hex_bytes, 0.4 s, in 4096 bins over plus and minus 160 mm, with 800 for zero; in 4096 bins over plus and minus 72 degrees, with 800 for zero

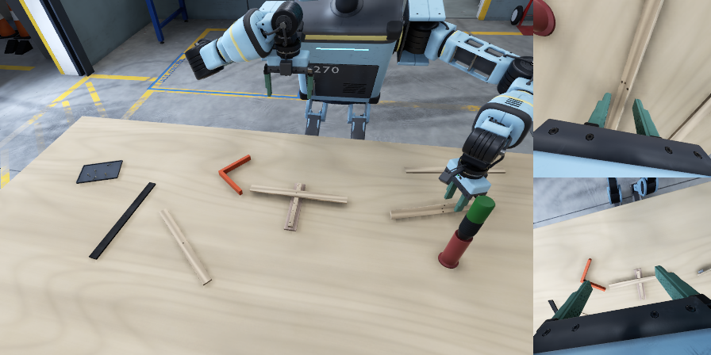R 32 488 845, 0 100 0, 97 0 -23, 110. L 488 725 592, 0 100 0, -16 0 99, 39. Base. Camera 767, -5 70 71, 100 7 0

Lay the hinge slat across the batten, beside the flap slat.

8008008008008008000007E880092E8017FE84AA59800800800
